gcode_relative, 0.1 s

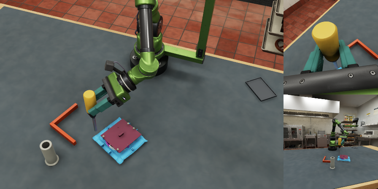R 452 -37 206, 59 -66 -47, -74 -67 1, 37. Camera 990 333 993, -61 -23 -76, -35 94 0

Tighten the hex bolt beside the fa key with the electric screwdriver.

G91 G1 X-3.2 Y2.7 Z-5.5 A0.0 B0.0 C0.5 S27.4
